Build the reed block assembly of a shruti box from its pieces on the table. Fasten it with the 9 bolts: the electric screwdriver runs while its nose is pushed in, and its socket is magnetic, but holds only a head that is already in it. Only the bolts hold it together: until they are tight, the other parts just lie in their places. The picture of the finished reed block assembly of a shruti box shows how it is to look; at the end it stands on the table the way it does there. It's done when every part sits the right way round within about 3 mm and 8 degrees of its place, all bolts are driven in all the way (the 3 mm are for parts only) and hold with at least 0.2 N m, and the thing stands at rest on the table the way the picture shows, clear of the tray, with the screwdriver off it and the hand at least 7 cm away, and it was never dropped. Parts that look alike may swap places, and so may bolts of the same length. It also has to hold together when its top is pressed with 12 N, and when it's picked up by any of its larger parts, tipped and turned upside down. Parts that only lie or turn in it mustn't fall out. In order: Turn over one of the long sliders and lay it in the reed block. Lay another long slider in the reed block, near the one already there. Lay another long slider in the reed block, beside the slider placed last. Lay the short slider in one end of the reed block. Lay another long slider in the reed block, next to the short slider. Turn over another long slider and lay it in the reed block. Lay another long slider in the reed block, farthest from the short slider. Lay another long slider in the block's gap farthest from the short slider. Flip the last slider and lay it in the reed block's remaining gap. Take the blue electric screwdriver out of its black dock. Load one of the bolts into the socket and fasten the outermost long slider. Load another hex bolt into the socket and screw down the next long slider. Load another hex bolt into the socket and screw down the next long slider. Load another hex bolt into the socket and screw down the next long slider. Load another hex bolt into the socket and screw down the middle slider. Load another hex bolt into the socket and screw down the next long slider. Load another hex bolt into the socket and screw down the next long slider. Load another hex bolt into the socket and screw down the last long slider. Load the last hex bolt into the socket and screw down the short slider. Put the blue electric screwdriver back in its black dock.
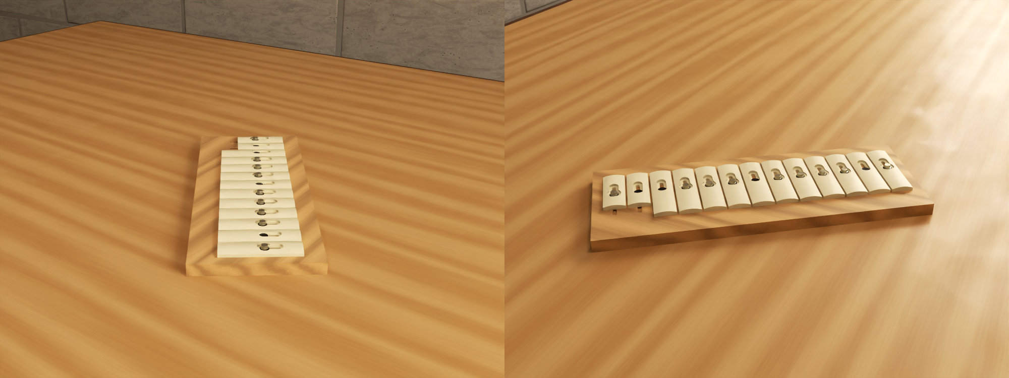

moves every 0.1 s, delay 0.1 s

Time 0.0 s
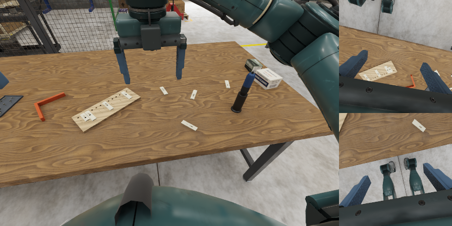C546 R493550327500600500599500517110e562524322 L426531293500600500401500483110e387486229

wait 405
R500501500 L500501500
R500506500 L500506500e500506500
R500514500 L500514500e500514500
R500518500 L500518500e500519500
R500514500 L500514500
R500506500 L500507500
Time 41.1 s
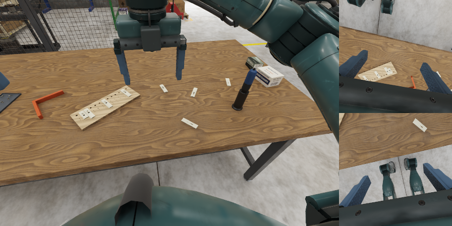C546 R493550327500600500599500517110e562524322 L426532293500600500401500483110e387486229

hold
hold
L500500500
hold
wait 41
L498500500500499500500
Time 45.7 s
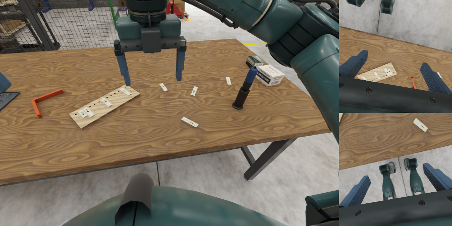C546 R492551327500600500599500517110e562524322 L426533293500600500401500483110e387486229

L494499499501498500500
L489498499502497499500e497503491
L485498498502496499500
L481498497502494499500e495506486
L478498496503493499500
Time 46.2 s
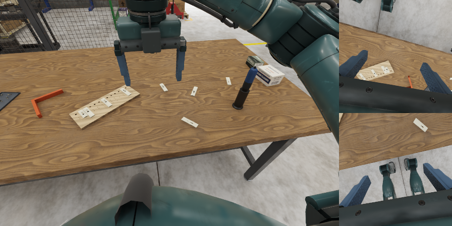C546 R492551327500600500599500517110e562524322 L420532292501600503403502476110e385489224

L475498495504492498500e493511481
L472500494503491497500e493513479
L471501493503491497500e492516479
L470504492503492496500e490520480
R500500500 L470507491503492496500e489523480
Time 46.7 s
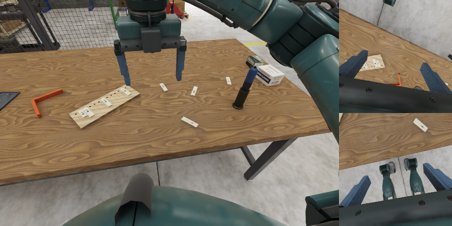C546 R493551327500600500599500517110e562524322 L405532288506599510408510462110e380497213

L472510491503492495500e489525482
L474513492503492494500e490528484
L476516494502493494500
L479519496501495493500e490532493
L483522499501497493500
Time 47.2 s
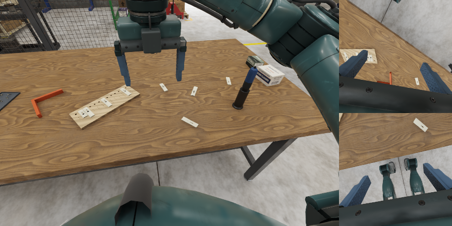C546 R493551327500600500599500517110e562524322 L391541285518597517416524451110e374513206

L488524502500499494500e490532502
L492524505500500494500e490533508
L497525509499502495500e491532512
L501524512499504496500e493529517
L506522515498505497500
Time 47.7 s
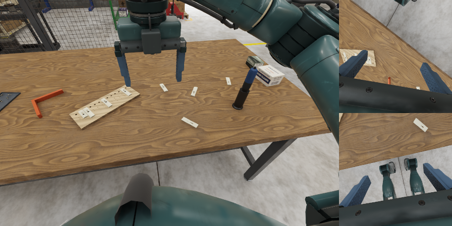C546 R493551327500600500599500517110e562524322 L388552288527595516418531453110e369529210

L509520517498506498500e494522525
L511517519498507500500e496515526
L512514519498508502500e498510528
Re499502500 L513511520499508504500e499507529
L514509519499508505500e500503528
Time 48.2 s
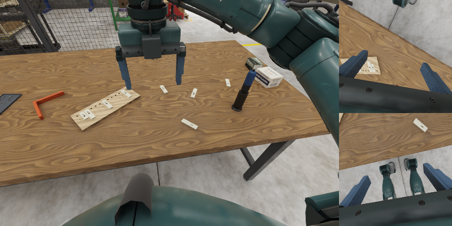C546 R492554327500600500599500517110e562526322 L394565298528595509412530463110e367541224

L514503520498509506500e501498532
Re499499499 L513499519498508507500e502491530
L511502515499507508500e502492524
L508498515499506509500e503491523
Re499500499 L507497513499506508500e504488520
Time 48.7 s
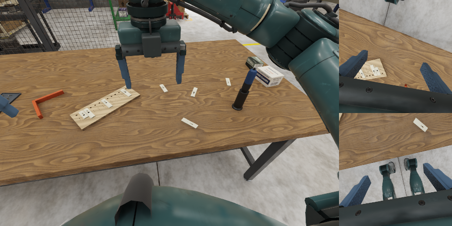C546 R493553327500600500599500517110e562526322 L400565307516599502405516475110e369538239

L506499510499505508500
L504497509500504507500e504491514
L503496508500503506500
L502496506500502506500e503489508
L501498505499502505500
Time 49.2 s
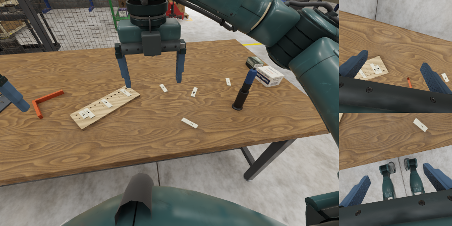C546 R493552327500600500599500517110e562525322 L402562312502600500402502482110e371531246

L501498503500502503500
L500499501
L500499500500500501500
hold
hold
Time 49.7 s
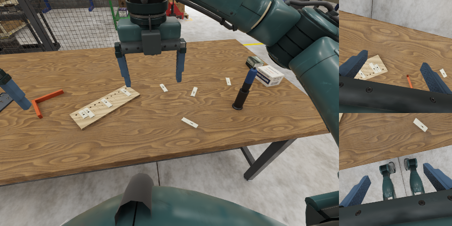C546 R493552327500600500599500517110e562525322 L402561312500600500401500483110e371530248

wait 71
B504501500
B513503500
B526507500
B539511500
B549513500
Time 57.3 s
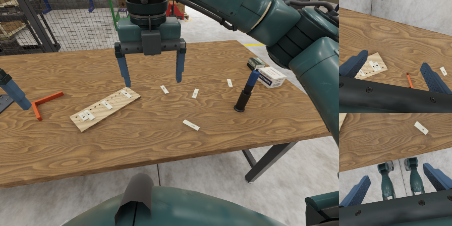C546 R492551327500600500599500517110e562525322 L402561312500600500401500483110e371530248

B556515500
B560516500
B562516499
B560515499
B554514500
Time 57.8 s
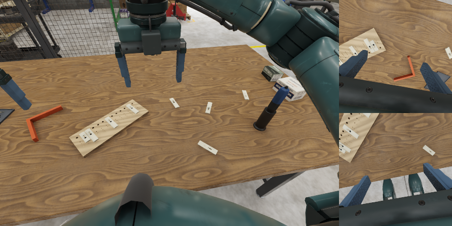C546 R493552327500600500599500517110e561525325 L402561312500600500401500483110e370530251

B545512500
B535510500
B523507500
B510503500
hold
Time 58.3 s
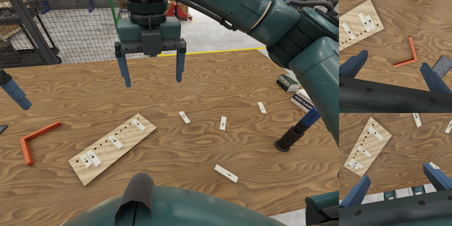C546 R493552327500600500599500517110e562525322 L402561312500600500401500483110e371530248

hold
hold
hold
hold
hold
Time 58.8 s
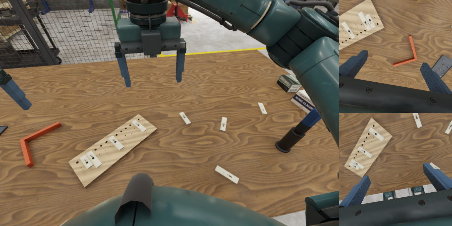C546 R493552327500600500599500517110e562525322 L402561312500600500401500483110e371530248

hold
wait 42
Re502495499
Re505486497
Re507479495
Re507476494
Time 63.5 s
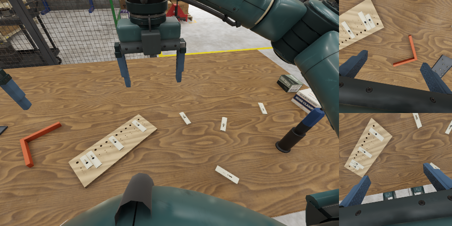C546 R492551327500600500599500517110e564520321 L402561312500600500401500483110e371530248

Re506477493
hold
hold
hold
hold
hold
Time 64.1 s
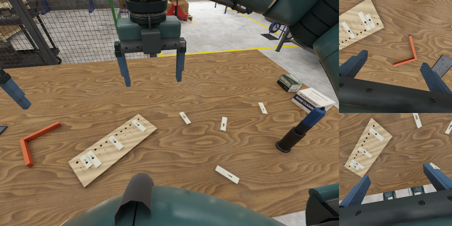C546 R493551327500600500599500517110e565514319 L402561312500600500401500483110e371530248

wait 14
R502500497500502500460
R508501487500509500460
R516502475500517500460
R523504463500526500460e527492493
R529505457500531500460
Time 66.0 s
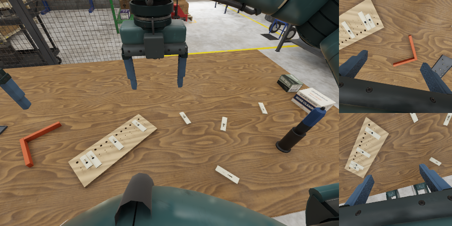C546 R497552320500600500600500500086e572513318 L402561312500600500401500483110e371530248

R536508458500533500460
R541511464499534500462
R546515478499534500500
R550518491499534500500
R551520503499533500500e553515473
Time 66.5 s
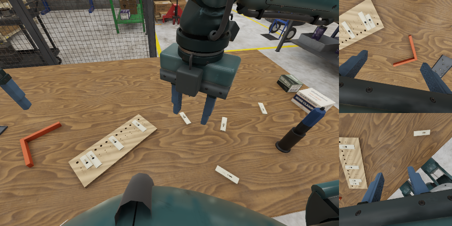C546 R518558303500600501581500442041e596514309 L402561312500600500401500483110e371530248

R551522511499533500500
R550522516500534499500
R548523519500533499500
R546523520500533499500
R545523521500533500500
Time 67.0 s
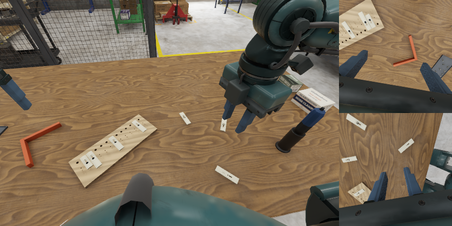C546 R547571311500600500527500404035e619526292 L402561312500600500401500483110e371530248

R544523525500533500500
R542523529500533499500
R540523532500533499500
R538522534501533499500
R536522537501533500500
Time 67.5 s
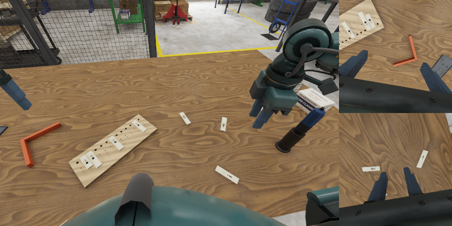C546 R567582324500600499472499404035e628534279 L402561312500600500401500483110e371530248

R534522540501533500500e499501501
R533522541500534499500
R532520541501534499500
R532521541501533500500
R532521542501533500500
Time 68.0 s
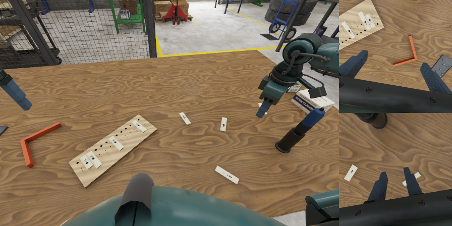C546 R585594344500600499421499439035e626535283 L402561312500600500401500483110e371530248

R532521543501533500500
R531521542501533500500
R531520542501533500500
R528518540501531499500e477504529
R519512530501522499500 Le500501500
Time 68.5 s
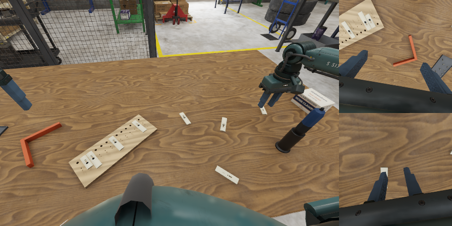C546 R604608368500600499400500501035e617539295 L402562312500600500401500483110e371531248

R509507518501512500500e487502514
R503503508 Le501505501
Re498496503
R499501501
R498498502
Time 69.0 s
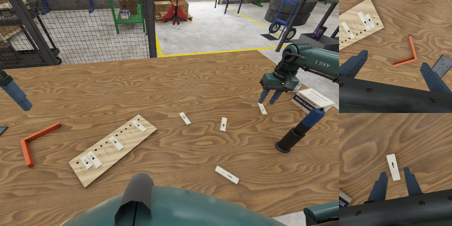C546 R607609373499600500401499512035e614539299 L402562312500600500401500483110e371530248

hold
hold
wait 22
R501502501
R503506501
R505511502
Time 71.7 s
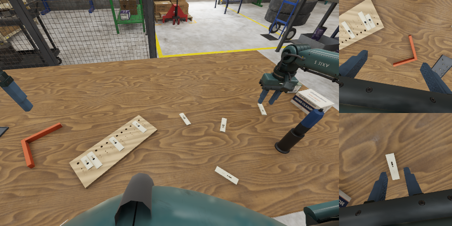C546 R607610373499600500401499511035e614540300 L402562312500600500401500483110e371530248

R505515502
R503516502
R502515500
R502513500
R501510499
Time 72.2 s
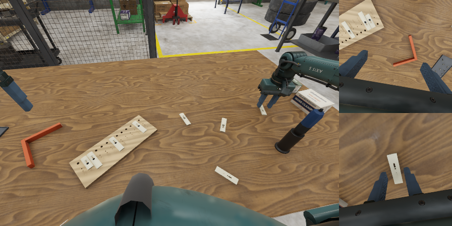C546 R609618373499600500401499511035e612543301 L402562312500600500401500483110e371530248

R499506500
hold
R500501500
R500500500500500500482
R500500500
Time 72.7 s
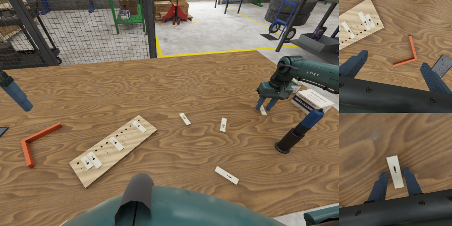C546 R609620373499600500401499511034e612544301 L402562312500600500401500483110e371530248

hold
hold
R500500500500500500495
hold
hold
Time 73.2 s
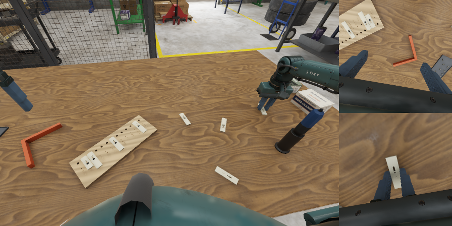C546 R609620373499600500401499511019e612544301 L402562312500600500401500483110e371530248

R500497500
R500493500
R501487500
R501482501
R500484501
R500491500
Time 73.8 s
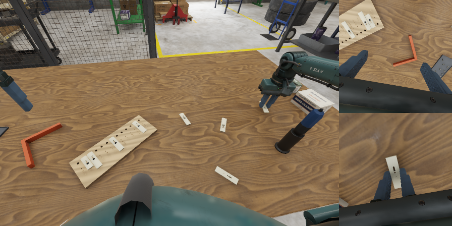C546 R609613374499600500401499511019e613542300 L402562312500600500401500483110e371531248

R500497500
hold
hold
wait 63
R497494498 L508501501501499496476
R492483495 L522504502502498490500
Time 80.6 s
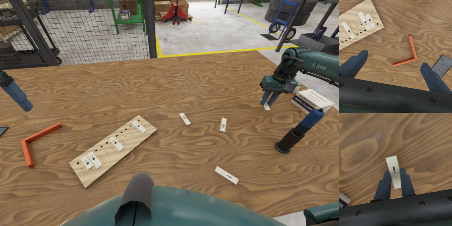C546 R609612373499600500401499511019e613541300 L402562312501600500402501483110e371531248

R484470492499505504500 L537507502502496483500
R477461489497513511500 L549509503503495478500
R471457486494518517500 L556509503503494474500
R468457483492520519500 L559509503503494472500
R463461481491521519500 L560508503502495472500e499510497
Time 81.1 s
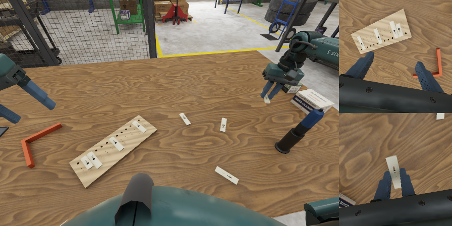C546 R598594368482598497406484530019e618536295 L426566314536593506410536476086e370536247

R459468478490521519500 L560507503502495472500
R455476476488520520500 L560506504501495472500
R452484475486519520500 L558506504500495472500
R450490475484519519500 L558505505500496471500
R449493474483518518500 L558505504501496471500e506522512
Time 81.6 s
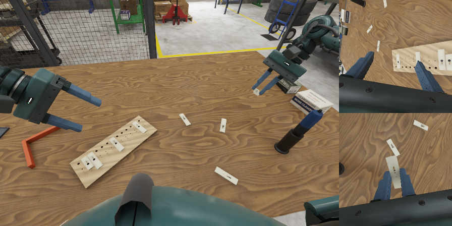C546 R575581356448585490433467566019e623537288 L457571316575565513441575469086e371545249

R449496473482517518500e507505488 L558506504500496472500
R450497473481516519500 L556504503499497472500
R451497473480515518500 L555503503499498472500
R450497473479514518500 L554504505499498472500
R450496475478512518500 L545502505500498476500
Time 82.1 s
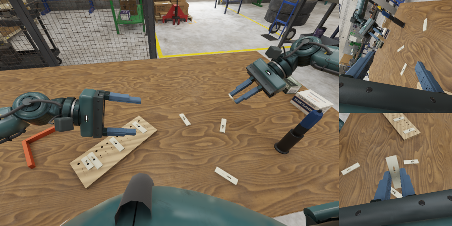C546 R549579341421560485466478591019e626540283 L487573318597520517486593466086e380564259

R451495476477511517500 L529502502500499484500
R451495476477509517500 L514501501500499492500
R451494476476508517500 L506500501
R451494475475507517500e493510511
R451493475475505516500
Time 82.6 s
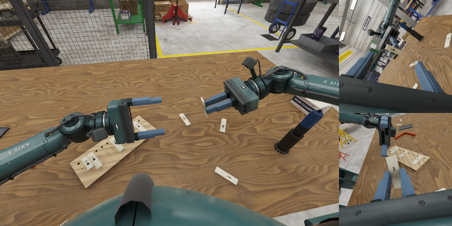C546 R520575327404521481485516598019e624544285 L498573319598500518506594466086e387575260

R460493479479503513500
R476495487486502509500
R489498495493501505500
R496500498
hold
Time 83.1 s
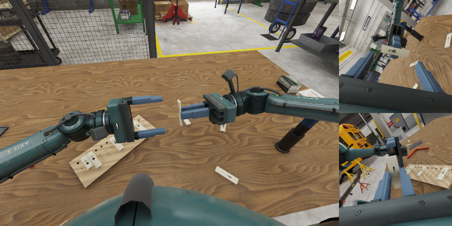C546 R508572321402503481484535592019e621548289 L498573319598500518506594466086e386575261

R500500500
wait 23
L501500500
L505500500500500499500
L510499501500500498500
L515500502500499497500
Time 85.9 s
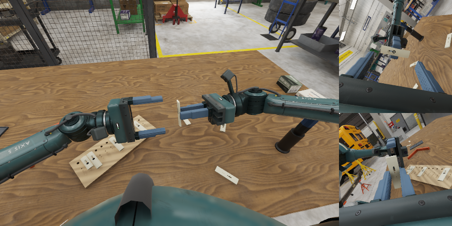C546 R508572321402503481484535592019e621548289 L499573319598499518507594466086e388576262

L517500502
L517500502
L514499503
L510500502
L507500501
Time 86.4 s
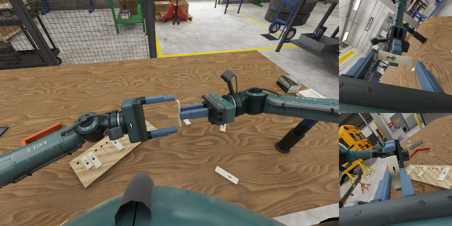C546 R508572321402503481484535592019e621548289 L507572321598497519509594466086e393578266

hold
L501500500
hold
L500500500500500500483
hold
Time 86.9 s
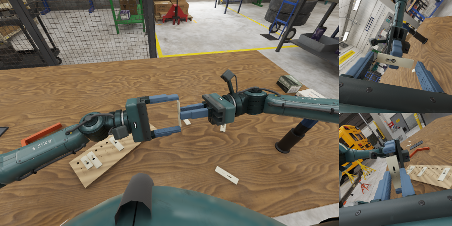C546 R508572321402503481484535592019e621548289 L509572321598497519509594466083e393578267

hold
hold
hold
hold
L500500500500500500496
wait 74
R500500500500500500515
hold
